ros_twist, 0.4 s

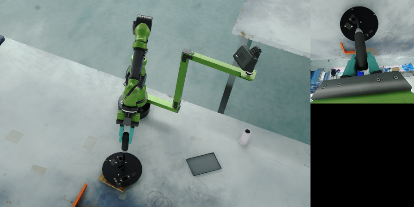R 346 103 965, 55 14 -82, -29 96 -2, 31. Camera 1297 494 2383, -64 -19 -75, -37 92 9

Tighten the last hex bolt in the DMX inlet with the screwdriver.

twist: {linear: {x: -0.003, y: -0.001, z: -0.004}, angular: {x: 0.00, y: 0.00, z: 0.00}}
gripper: {position: 0.000}
